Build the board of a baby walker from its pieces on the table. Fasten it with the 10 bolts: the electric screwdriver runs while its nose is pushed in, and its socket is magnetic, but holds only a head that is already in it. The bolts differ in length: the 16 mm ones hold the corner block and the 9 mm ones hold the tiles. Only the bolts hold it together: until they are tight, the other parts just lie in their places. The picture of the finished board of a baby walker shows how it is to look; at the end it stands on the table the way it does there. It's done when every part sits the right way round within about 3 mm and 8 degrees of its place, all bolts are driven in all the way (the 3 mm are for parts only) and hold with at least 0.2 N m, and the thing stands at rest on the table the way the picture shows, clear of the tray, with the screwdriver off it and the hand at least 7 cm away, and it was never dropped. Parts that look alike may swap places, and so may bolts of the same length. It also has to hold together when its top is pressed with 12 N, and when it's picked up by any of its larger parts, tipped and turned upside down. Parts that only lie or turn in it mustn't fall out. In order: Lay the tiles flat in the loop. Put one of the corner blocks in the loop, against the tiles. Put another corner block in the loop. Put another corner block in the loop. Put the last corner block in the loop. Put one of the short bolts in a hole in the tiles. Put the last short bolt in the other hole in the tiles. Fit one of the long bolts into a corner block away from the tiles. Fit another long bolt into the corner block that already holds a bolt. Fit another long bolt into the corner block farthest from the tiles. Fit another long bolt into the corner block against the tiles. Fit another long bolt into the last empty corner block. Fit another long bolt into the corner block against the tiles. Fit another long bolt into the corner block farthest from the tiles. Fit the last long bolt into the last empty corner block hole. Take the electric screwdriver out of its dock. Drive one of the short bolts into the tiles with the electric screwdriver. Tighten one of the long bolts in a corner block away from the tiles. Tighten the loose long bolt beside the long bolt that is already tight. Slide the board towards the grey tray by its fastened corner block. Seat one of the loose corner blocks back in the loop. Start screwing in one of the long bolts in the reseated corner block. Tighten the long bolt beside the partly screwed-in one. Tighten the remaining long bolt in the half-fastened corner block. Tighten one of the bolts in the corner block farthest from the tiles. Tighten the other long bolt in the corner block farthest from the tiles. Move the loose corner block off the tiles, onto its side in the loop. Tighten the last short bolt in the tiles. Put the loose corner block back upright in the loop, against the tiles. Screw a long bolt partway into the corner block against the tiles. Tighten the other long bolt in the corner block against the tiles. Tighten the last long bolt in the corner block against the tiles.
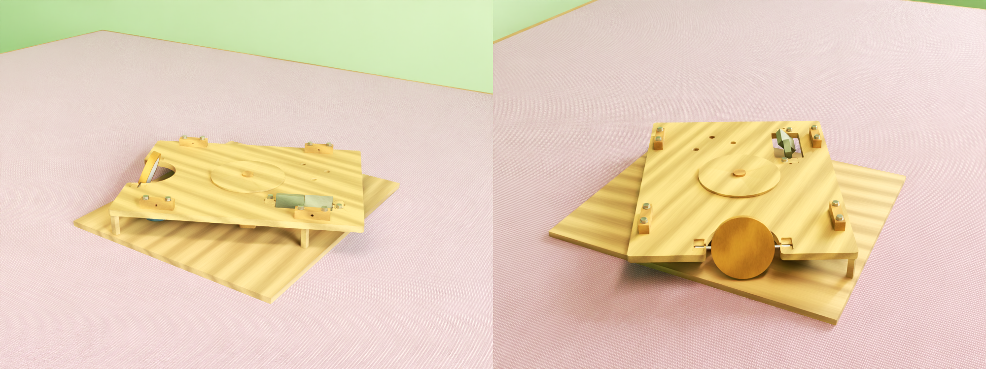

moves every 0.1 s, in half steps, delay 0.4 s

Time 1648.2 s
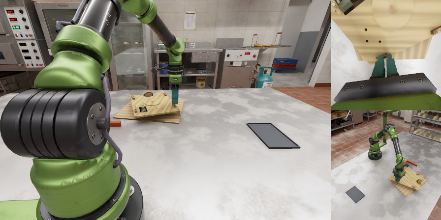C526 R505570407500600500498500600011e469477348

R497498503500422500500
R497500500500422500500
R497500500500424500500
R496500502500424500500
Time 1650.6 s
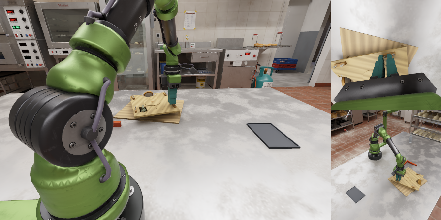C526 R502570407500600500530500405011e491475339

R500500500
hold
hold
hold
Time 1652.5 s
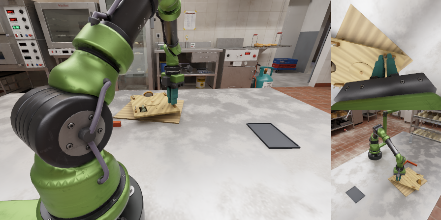C526 R502570406500600500565500424011e493476339

R500500500500500500500
hold
hold
hold
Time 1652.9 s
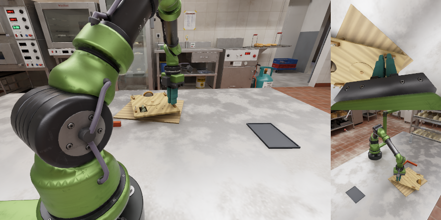C526 R502570407500600500565500424009e493476338

R499500501500504500500
R499500501500518500500
R499500501500534500500
R497500503501554501500
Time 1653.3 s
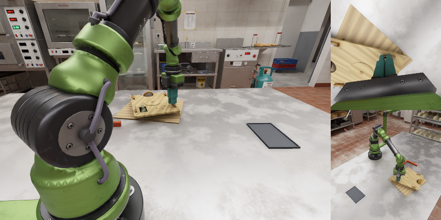C526 R502570406500600500565500424006e493476338

R497500503501570501500
R499500504500578500500
R500500503500578500500
R500500503500578500500
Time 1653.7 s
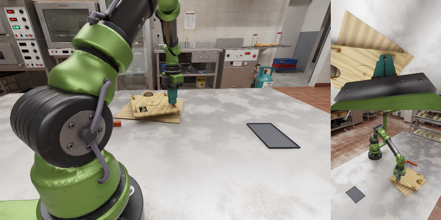C526 R502570407501600500555500416006e492476339

R502500504500578500500
R502500504500578500500
R502500504500578500500
R502500504500576500500
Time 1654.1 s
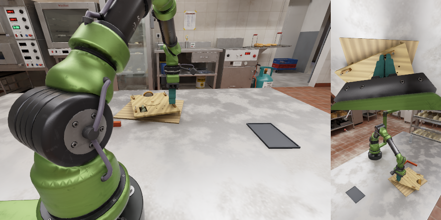C526 R502570407500600500497500400006e489475340

R503500503500576500500
R503498503501578501500
R503498500501578501500
R503498500500578500500
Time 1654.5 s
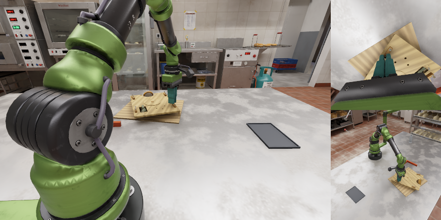C526 R502570408500600500443500418006e485475342

R503498500499578499500
R504498501500576500500
R504498501500576500500
R504498501500578500500
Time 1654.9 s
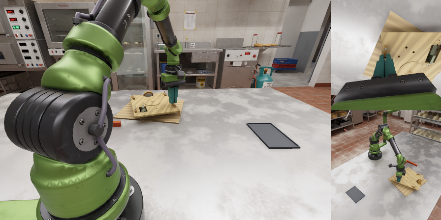C526 R503570408500600500407500462006e482475343

R504500501501578499500
R503500500501578499500
R503500500500578500500
R503500497500576500500
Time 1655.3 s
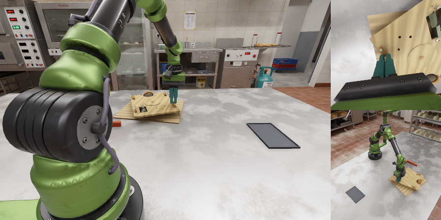C526 R504570409500600500402500518006e479476345

R503500497500576500500
R503500497500578500500
R503500497500578500500
R503500497501578499500
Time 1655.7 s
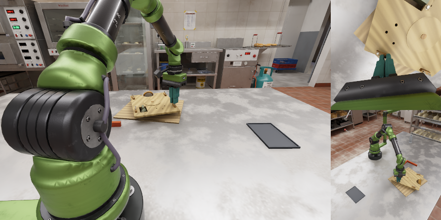C526 R504570408500600500428500569006e475476346

R503500497501574499500
R503500497500560500500
R501500499500542500505
R501500499501522499500
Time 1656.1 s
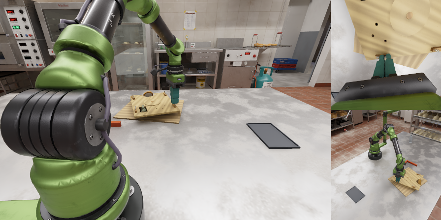C526 R505570408500600500476500597006e471477347

hold
hold
R500500500500496500500
R500500503500482500500
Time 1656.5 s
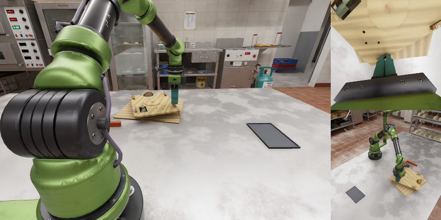C526 R505570407500600500516500599006e468478348

R500498503500464500500
R500498503500444500500
R500500503500430500500
R497502503500424500500
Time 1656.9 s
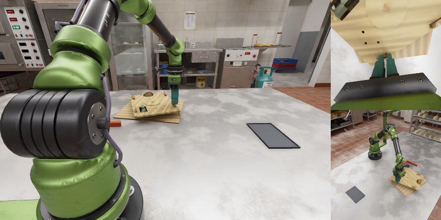C526 R505570407501600500514500599011e468478348

R497502503500422500500
R497500503500422500500
R497500503499424499500
R497500503499424499500
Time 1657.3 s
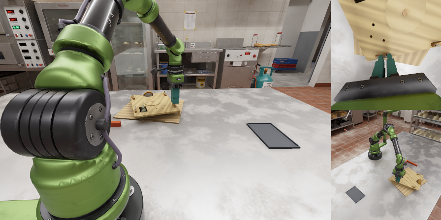C526 R505570408500600500471500596011e471477347

R496500502499422501500
R497498503499422501500
R497498503500422500500
R496500502500422500500
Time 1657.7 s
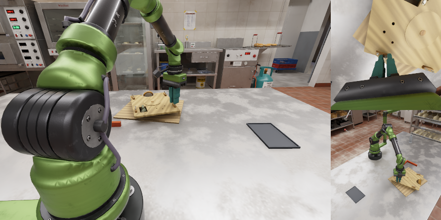C526 R504570408501600500429500570011e475476346

R494500500500424500500
R496500499500424500500
R496500499500422500500
R497500497500422500500
